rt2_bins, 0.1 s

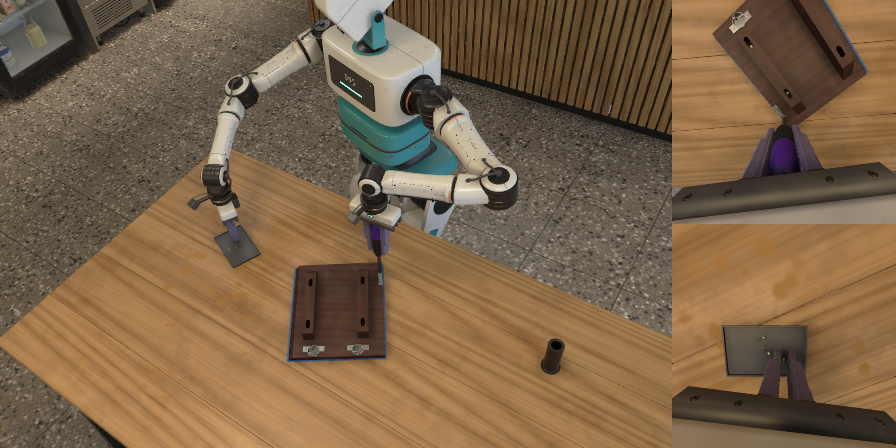R 565 -117 16, 0 0 -100, -24 -97 0, 11. L 315 301 136, -1 -1 -100, 37 -93 0, 31. Base. Camera 974 1223 1479, -34 -59 -74, -80 59 -10

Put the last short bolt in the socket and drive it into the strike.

0 128 128 128 128 128 128 233 128 128 128 128 128 128 208 128 128 128
